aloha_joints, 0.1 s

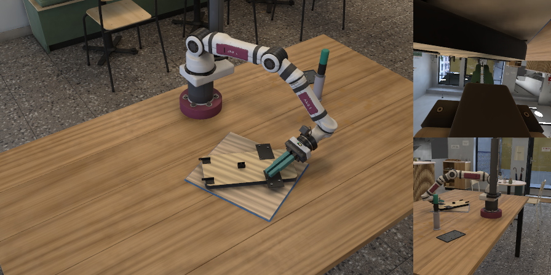R joints -21 79 58 -96 109 -75, 479 -43 53, 0 -94 -34, 100 0 -1, 6. Camera 1183 -754 1045, -63 42 -65, 55 83 0
[-0.369, 1.376, 1.009, -1.675, 1.896, -1.316, 0.07]

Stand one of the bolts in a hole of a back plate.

[-0.370, 1.377, 1.011, -1.673, 1.895, -1.312, 0.00]
